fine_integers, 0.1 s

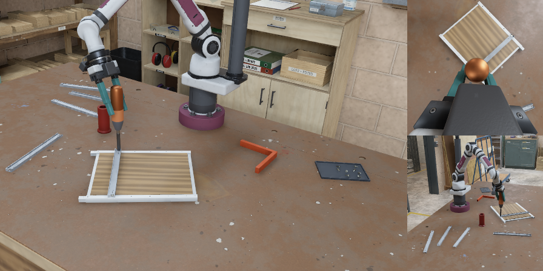R 382 -66 160, 8 47 -88, 98 -18 -1, 37. Camera 1260 739 690, -77 -44 -46, -52 85 6
38152,-6592,15952,-21270,-17740,-5295,3680

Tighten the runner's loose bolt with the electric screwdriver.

38245,-6462,15956,-21327,-17822,-5360,0
